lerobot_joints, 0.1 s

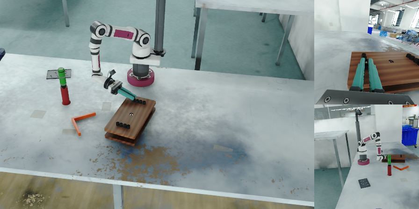R joints 46 60 120 40 96 -29, 311 1 92, 40 90 -18, 91 -41 0, 10. Camera 1758 244 1191, -79 -6 -62, -11 99 4
{"j1.pos": 45.8, "j2.pos": 60.0, "j3.pos": 119.7, "j4.pos": 39.6, "j5.pos": 96.1, "j6.pos": -29.0, "grip.pos": 13}

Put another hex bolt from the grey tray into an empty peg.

{"j1.pos": 45.8, "j2.pos": 58.8, "j3.pos": 120.4, "j4.pos": 39.4, "j5.pos": 96.4, "j6.pos": -28.6, "grip.pos": 13}
